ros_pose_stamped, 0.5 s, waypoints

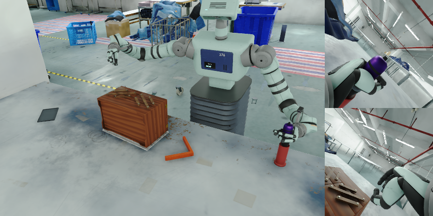R 499 -427 318, 47 41 -78, 80 17 57, 5, tips 15 27 90, 15 52 91, 6 36 62. L 508 394 155, 48 -87 8, -88 -48 2, 0, tips 11 -38 97, 17 -27 98, 5 -37 69. Base. Camera 1433 442 750, -74 -46 -49, -51 86 -4
right_pose: {position: {x: 0.4995, y: -0.4267, z: 0.3176}, orientation: {x: 0.559, y: 0.761, z: 0.321, w: 0.073}}
right_gripper: {position: 0.0046}
right_thumb: {thumb_x: 0.0146, thumb_y: 0.0269, thumb_z: 0.0903}
right_index: {index_x: 0.0150, index_y: 0.0521, index_z: 0.0914}
right_middle: {middle_x: 0.0055, middle_y: 0.0361, middle_z: 0.0620}
left_pose: {position: {x: 0.5082, y: 0.3944, z: 0.1551}, orientation: {x: 0.586, y: -0.340, z: 0.630, w: 0.380}}
left_gripper: {position: 0.0000}
left_thumb: {thumb_x: 0.0109, thumb_y: -0.0379, thumb_z: 0.0965}
left_index: {index_x: 0.0170, index_y: -0.0271, index_z: 0.0980}
left_middle: {middle_x: 0.0049, middle_y: -0.0367, middle_z: 0.0687}
base: {forward: 0.0000, left: 0.0000, turn_left: 0.000}

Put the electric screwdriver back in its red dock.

right_pose: {position: {x: 0.4998, y: -0.4261, z: 0.3178}, orientation: {x: 0.559, y: 0.761, z: 0.320, w: 0.073}}
right_thumb: {thumb_x: 0.0152, thumb_y: 0.0269, thumb_z: 0.0906}
right_index: {index_x: 0.0146, index_y: 0.0513, index_z: 0.0916}
right_middle: {middle_x: 0.0055, middle_y: 0.0365, middle_z: 0.0620}
left_pose: {position: {x: 0.5089, y: 0.3945, z: 0.1521}, orientation: {x: 0.605, y: -0.360, z: 0.605, w: 0.372}}
left_thumb: {thumb_x: 0.0250, thumb_y: -0.0528, thumb_z: 0.0901}
left_index: {index_x: 0.0209, index_y: -0.0081, index_z: 0.0829}
left_middle: {middle_x: 0.0051, middle_y: -0.0363, middle_z: 0.0620}
base: {forward: 0.0000, left: 0.0001, turn_left: 0.000}
